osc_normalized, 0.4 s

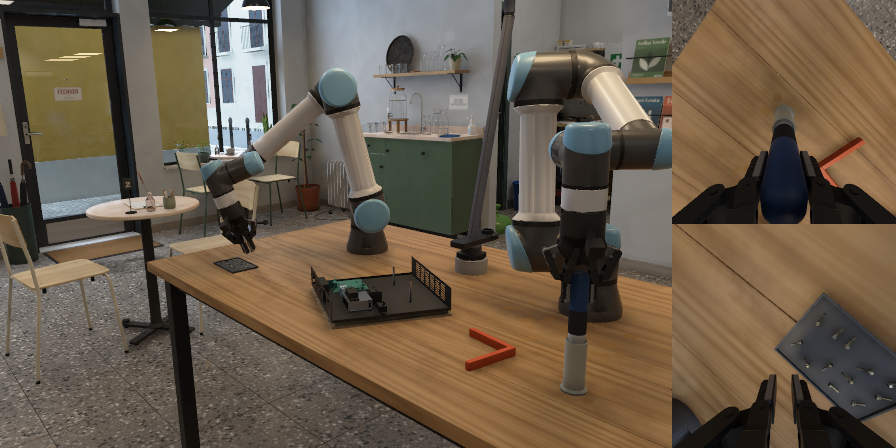R 478 -549 73, -27 23 -93, 54 -77 -35, 15. L 451 595 200, 0 1 -100, 68 -73 0, 32. Camera 1423 1109 567, -61 -76 -22, -78 63 -3

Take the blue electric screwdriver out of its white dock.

[-0.028, 0.038, -0.129, 0.159, -0.008, 0.314, 0.65, -0.003, 0.003, 0.001, 0.000, 0.000, 0.000, 1.00]
